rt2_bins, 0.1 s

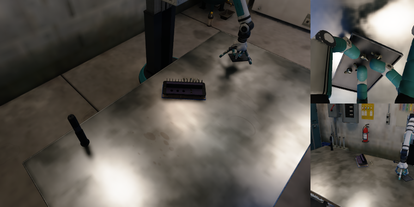R 670 7 12, -1 0 -100, -37 93 0, 25, tips 0 -20 131, 108 -35 133, 12 16 131, -12 16 131, -108 -35 133. Base. Camera 1110 -1314 973, -45 46 -76, 72 69 -1

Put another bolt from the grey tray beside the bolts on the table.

0 128 128 125 128 128 128 220 128 128 128 126 129 129 128 128 128 128 128 128 130 129 130 128 128 128
